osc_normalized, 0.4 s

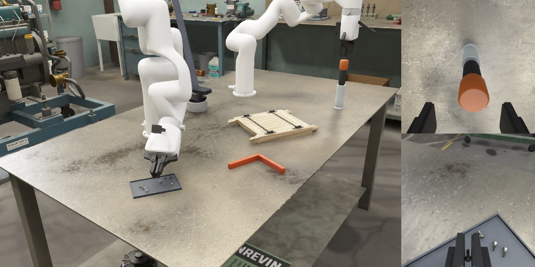R 351 -624 59, 37 -79 -49, -90 -43 0, 6. L 556 384 271, 0 0 -100, -2 -100 0, 62. Camera 1088 -1303 596, -58 71 -39, 78 62 -3

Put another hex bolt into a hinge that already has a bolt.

[-0.055, 0.524, 0.179, 0.327, 0.233, 0.375, 0.99, 0.000, 0.000, 0.000, 0.000, 0.000, 0.000, -0.39]
